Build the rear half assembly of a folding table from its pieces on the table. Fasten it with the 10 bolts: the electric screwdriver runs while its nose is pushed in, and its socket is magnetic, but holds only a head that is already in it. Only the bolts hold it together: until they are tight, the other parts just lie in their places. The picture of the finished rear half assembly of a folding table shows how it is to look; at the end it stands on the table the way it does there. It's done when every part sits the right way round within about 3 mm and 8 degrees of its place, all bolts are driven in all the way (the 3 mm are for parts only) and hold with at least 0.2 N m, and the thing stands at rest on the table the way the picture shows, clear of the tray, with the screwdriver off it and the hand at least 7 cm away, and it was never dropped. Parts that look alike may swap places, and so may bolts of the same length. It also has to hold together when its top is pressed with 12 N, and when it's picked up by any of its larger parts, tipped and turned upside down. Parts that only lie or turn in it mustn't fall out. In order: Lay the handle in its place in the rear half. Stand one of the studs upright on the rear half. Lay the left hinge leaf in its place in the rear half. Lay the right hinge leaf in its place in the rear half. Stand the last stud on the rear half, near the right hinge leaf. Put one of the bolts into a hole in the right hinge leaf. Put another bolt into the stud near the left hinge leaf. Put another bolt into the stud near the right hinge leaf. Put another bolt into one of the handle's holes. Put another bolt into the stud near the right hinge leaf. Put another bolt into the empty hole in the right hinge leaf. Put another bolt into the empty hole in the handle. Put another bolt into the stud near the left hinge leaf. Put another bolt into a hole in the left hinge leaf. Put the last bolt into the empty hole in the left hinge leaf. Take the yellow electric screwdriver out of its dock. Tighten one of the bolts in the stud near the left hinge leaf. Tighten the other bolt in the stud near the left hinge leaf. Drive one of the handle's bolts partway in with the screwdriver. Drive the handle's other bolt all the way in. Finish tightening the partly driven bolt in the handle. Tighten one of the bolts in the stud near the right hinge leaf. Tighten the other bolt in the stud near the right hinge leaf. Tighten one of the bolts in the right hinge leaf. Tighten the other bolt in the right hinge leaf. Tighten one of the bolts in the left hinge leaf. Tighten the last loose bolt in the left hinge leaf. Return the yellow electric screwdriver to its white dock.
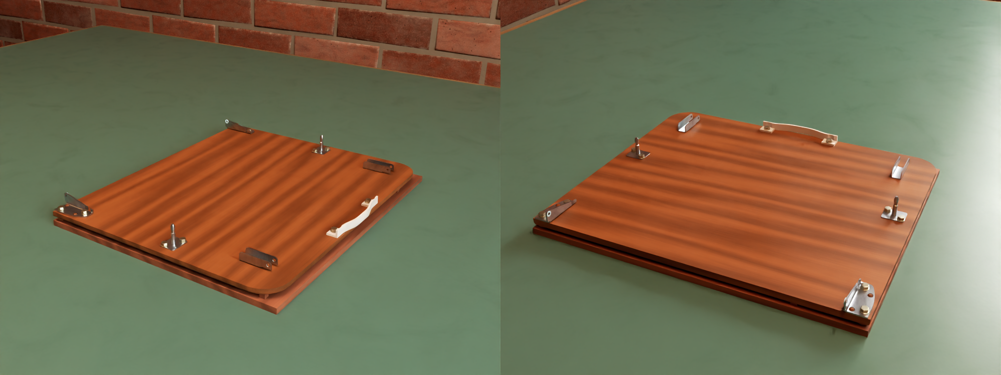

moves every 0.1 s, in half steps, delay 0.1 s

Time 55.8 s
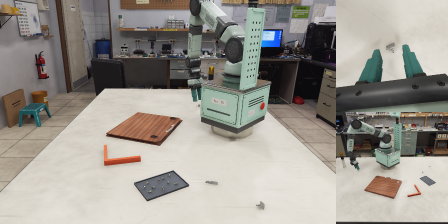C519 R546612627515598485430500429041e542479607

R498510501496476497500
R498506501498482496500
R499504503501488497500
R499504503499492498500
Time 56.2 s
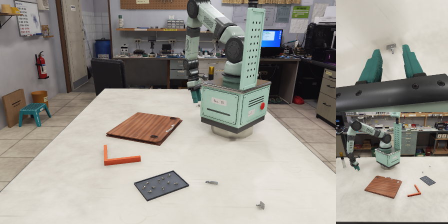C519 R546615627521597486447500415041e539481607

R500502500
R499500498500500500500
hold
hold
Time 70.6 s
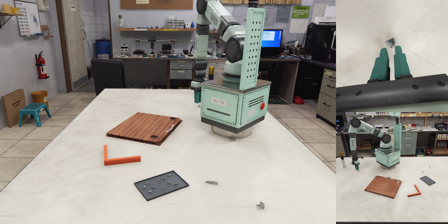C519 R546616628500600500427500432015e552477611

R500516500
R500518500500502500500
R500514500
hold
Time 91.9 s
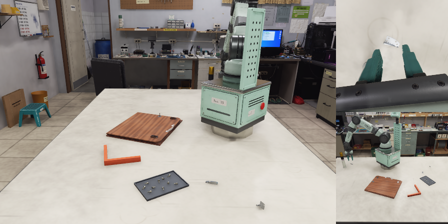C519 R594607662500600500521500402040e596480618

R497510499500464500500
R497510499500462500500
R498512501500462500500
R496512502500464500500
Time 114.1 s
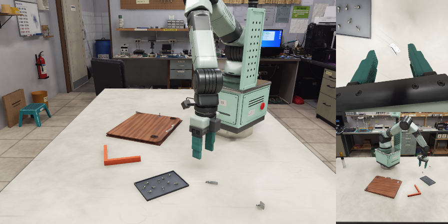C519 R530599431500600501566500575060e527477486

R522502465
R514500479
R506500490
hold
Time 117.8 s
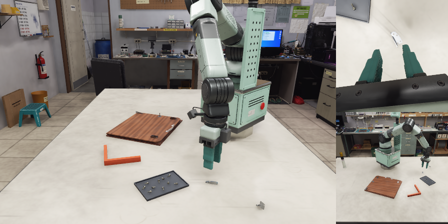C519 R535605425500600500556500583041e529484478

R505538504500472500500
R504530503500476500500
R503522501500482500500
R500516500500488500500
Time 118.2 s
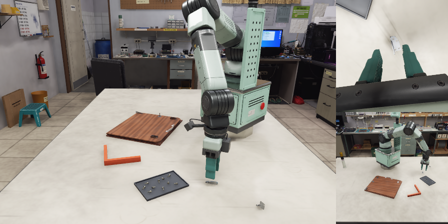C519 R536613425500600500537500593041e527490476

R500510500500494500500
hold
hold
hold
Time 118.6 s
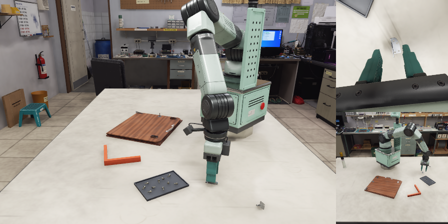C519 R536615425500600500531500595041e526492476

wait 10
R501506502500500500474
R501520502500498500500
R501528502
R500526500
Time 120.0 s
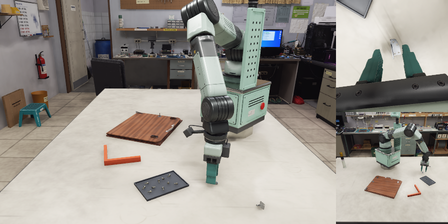C519 R536618426500600500531500595032e526494475

R500518500
R500510500
hold
hold
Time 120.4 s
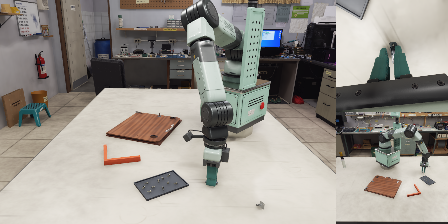C519 R536621425500600500531500595015e526497473

hold
R500498500500500500486
hold
R500500500
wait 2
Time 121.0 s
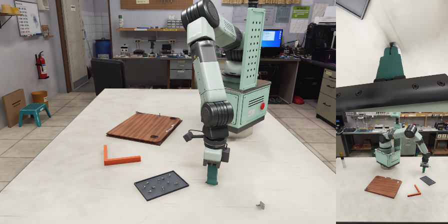C519 R536621425500600500531500595001e526496473

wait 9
R500496500
R498476501
R495454503500504500500
R484444513500514500500
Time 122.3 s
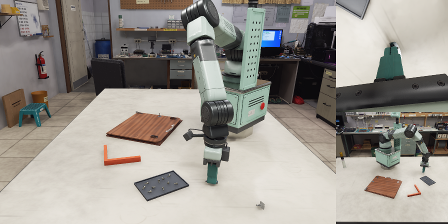C519 R536619426500600500531500595000e526495474

R475448525500524500500
R465468532500532500500
R461488537500536500500
R455494540500538500500
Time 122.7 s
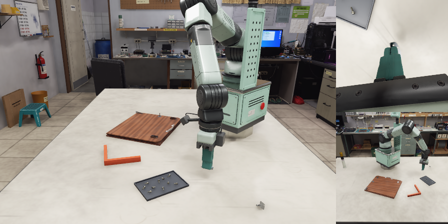C519 R531609430500600500545500589000e525486481

R457494539500538500500
R457496539502538499500
R459496538502538499500
R457496539500538500500
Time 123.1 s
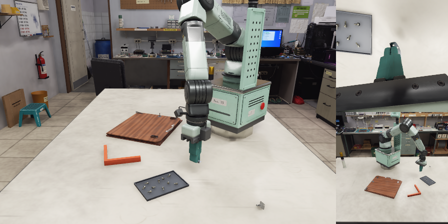C519 R523608438500600500566500575000e522482486

R458496541500538500500
R458496541500538500500
R455496540500538500500
R459498538500536500500
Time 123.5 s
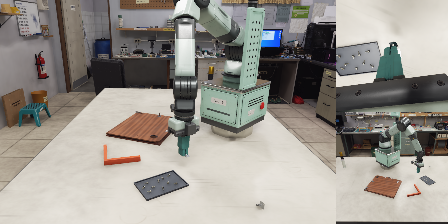C519 R513607448500600500587500550000e520479492

R457498539500536500500
R461498537500536500500
R459498538503538501500
R459498538503538501500
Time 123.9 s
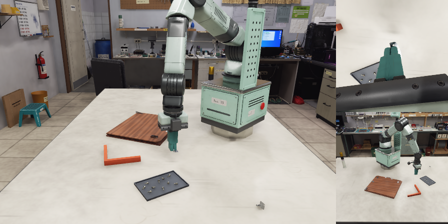C519 R505606455500600500596500528000e517478497

R457500539500536500500
R457500539500538500500
R459500538500538500500
R457500539500538500500
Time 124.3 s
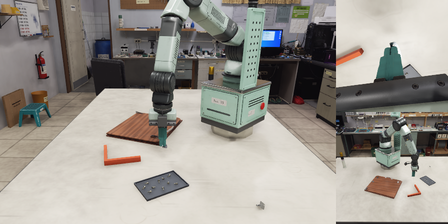C519 R495606464500600501600500496000e515477502

R457500539500538500500
R459500538500538500500
R460500540500536500500
R459500538500536500500
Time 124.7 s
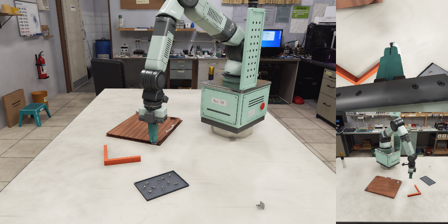C519 R486606473500600500594500467000e512478507

R457502539500538500500
R456504541500538500500
R459504538500536500500
R459504538500538500500
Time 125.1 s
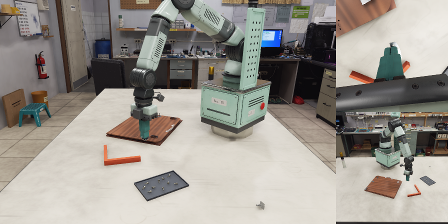C519 R477606481500600500582500442000e509479512

R458504541501538502500
R458502541501538502500
R458502536500538500500
R459504538500538500500
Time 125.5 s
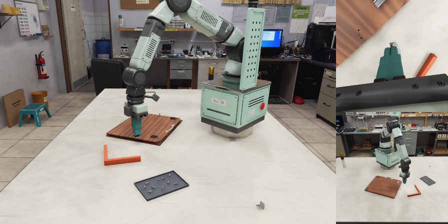C519 R468607490500600500562500422000e506481516

R458506541500538500500
R458506541500536500500
R458504541500536500500
R461506537500538500500
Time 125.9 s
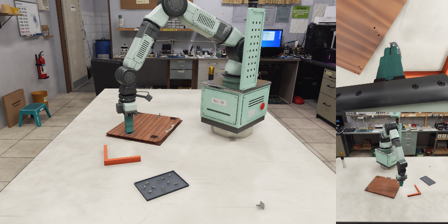C519 R459608499500600500538500407000e503484520

R458506541500538500500
R457506539501536502500
R457508539501538502500
R460508540498538501500
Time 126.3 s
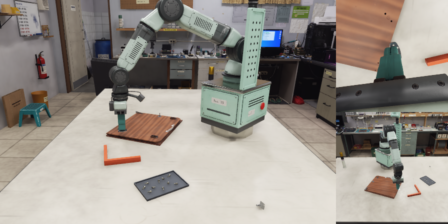C519 R450609507500600500510500401000e500488523

R461508537498536501500
R462506534500534500500
R465506532500532500500
R471506527500526500500
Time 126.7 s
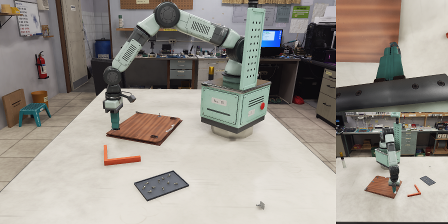C519 R441611515500600500483500402000e497494527

R477506521500520500500
R483504516501514502500
R489502508501508502500
R495500503500504500500
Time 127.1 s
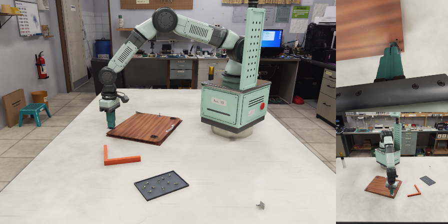C519 R436612520500600500467500406000e496498528

hold
hold
hold
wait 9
R503504496
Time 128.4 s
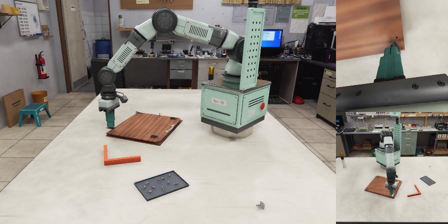C519 R436612520500600500465500406000e495498528

R507512487500502500500
R508516485
R504516491500502500500
R501512497
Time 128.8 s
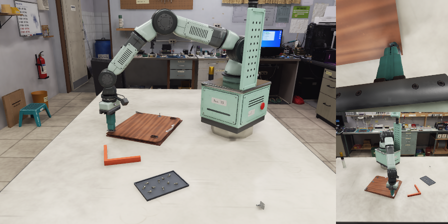C519 R437614518500600500465500406000e495499527

hold
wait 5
R500502500
R500504500
R500504500
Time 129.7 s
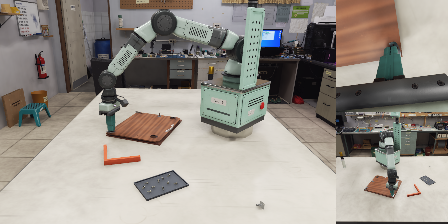C519 R437616518500600500464500407000e495500527

R500504500
hold
R500504500
hold
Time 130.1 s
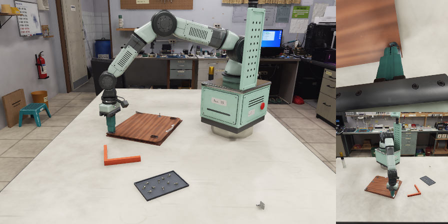C519 R437616518500600500464500407000e495501527

R500502500
hold
R502500499
hold
R504502498
R503502501
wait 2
R503504501
R502504499
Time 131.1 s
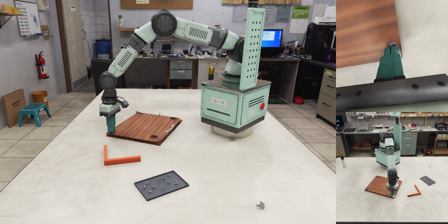C519 R437617518499600500464500407000e495501527

R502502499
hold
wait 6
R502502499499500498514
R502502499499500498512
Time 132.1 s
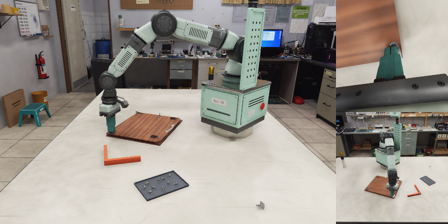C519 R437617518500600500464500407000e495501526

hold
hold
R498498501500500500528
R498490501
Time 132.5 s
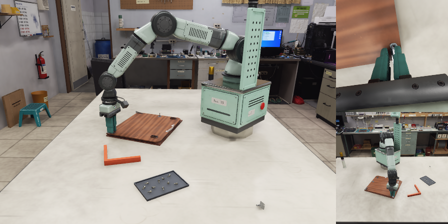C519 R437617518500600500464500407013e495501527

R498478501
R495472503
R490472503
R488476504
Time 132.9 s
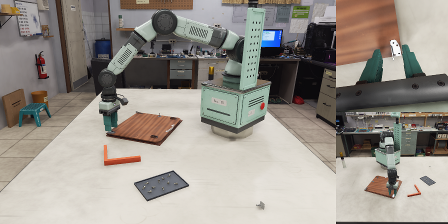C519 R436613518500600500464500407041e495499527

R490484503
R495492503
hold
hold
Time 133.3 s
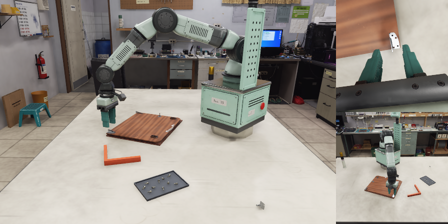C519 R434609519500600500464500407041e496498528

hold
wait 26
Re498500517
Re495502537
Re495504546
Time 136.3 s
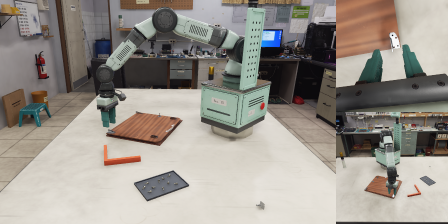C519 R434609519500600500464500407041e496498529

Re493506547
R500500500e494510548
Re495514550
Re497518549
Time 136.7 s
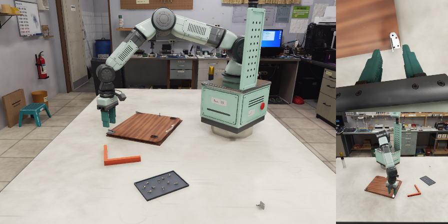C519 R434609519500600500464500407041e494499539

Re497522549
Re496524548
Re498528547
R502500499500500500520e498532547
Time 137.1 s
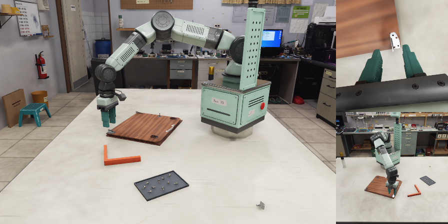C519 R434609519500600500464500407041e494504550

R510498490e501518531
R524494476500496500500
R544488459500492500500
R561484445500492500500e508458485
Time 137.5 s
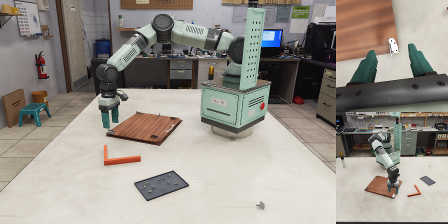C519 R438608516500600500466500406061e494506556

R570484435500492500500
R575484433500490500500
R579484431500490500500e509460466
R576484430500490500500
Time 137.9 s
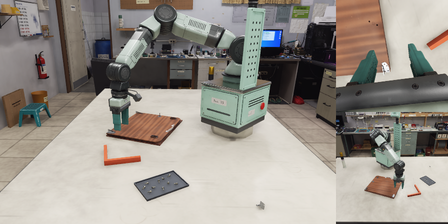C519 R453605502500600500472500404061e496497550

R576486430499490498500
R574486431499490498500
R574488431500490500500e509476454
R577488432500490500500
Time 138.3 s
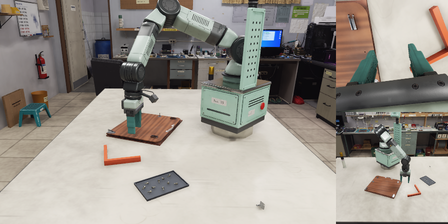C519 R469602486500600500480500402061e498489541

R579488431499490498500
R576488430499490498500
R574490431500490500500e514488445
R576492430500490500500
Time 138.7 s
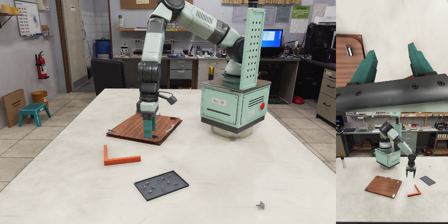C519 R486599471500600500487500401061e501484530

R576492430500490500500
R575492433500490500500
R577496432500490500500e520502440
R578498429502490499500
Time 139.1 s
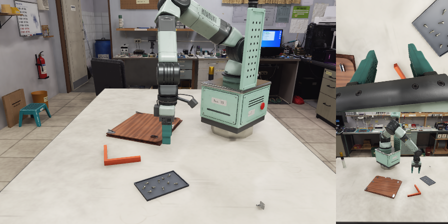C519 R502598456499600500495500400061e505482516

R576498430502490499500
R575496428499490498500
R576498430497490499500e525512441
R576500430500490500500
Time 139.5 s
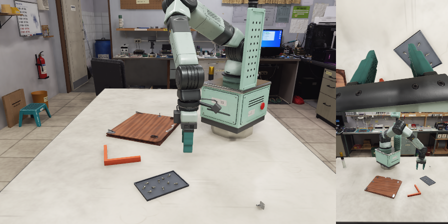C519 R519597440500600500502500400061e510484502

R576500430500490500500
R578500429500490500500
R575500433500490500500e534524441
R576502430499490498500
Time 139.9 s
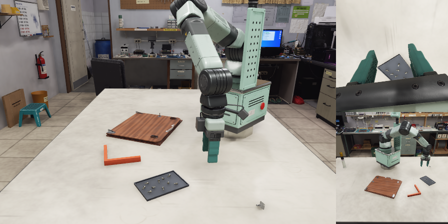C519 R533597427499600501508501400061e517487488

R575504428497490499500
R574504431498490501500
R575504433500490500500
R569506438500490500500e545536449
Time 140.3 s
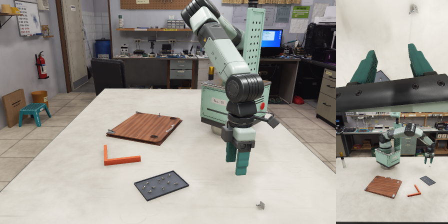C519 R551598410500600500517500401061e527493475

R558506447500492500500
R546504455500494500500
R533502469498496501500
R523502479
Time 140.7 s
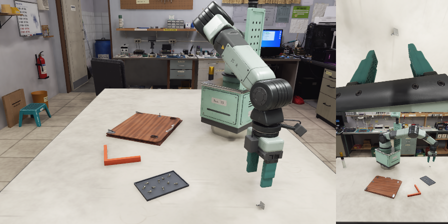C519 R563599399500600501522501403061e536500465

R510500490500498500500
R503500496
hold
R500500500
